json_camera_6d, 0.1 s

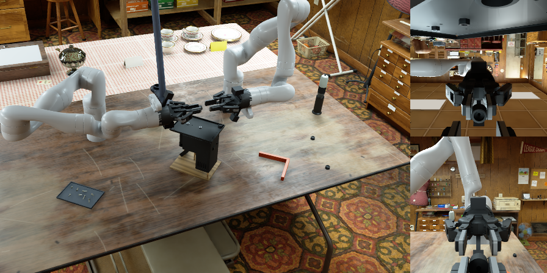R -43 -102 1710, 91 -20 36, 41 55 -73, 18. L 30 -119 1739, -91 21 -36, 41 55 -73, 34. Camera 1211, 5 -81 -58
{"right": {"position": [-0.043, -0.102, 1.710], "rotation": [0.053, -0.809, -0.585, 0.409, 0.552, -0.727], "gripper": 0.018}, "left": {"position": [0.030, -0.119, 1.739], "rotation": [-0.046, 0.809, 0.586, 0.410, 0.550, -0.727], "gripper": 0.034}}

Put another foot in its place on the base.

{"right": {"position": [-0.043, -0.102, 1.710], "rotation": [0.053, -0.809, -0.585, 0.409, 0.552, -0.727], "gripper": 0.000}, "left": {"position": [0.028, -0.119, 1.738], "rotation": [-0.046, 0.809, 0.586, 0.410, 0.551, -0.727], "gripper": 0.034}}
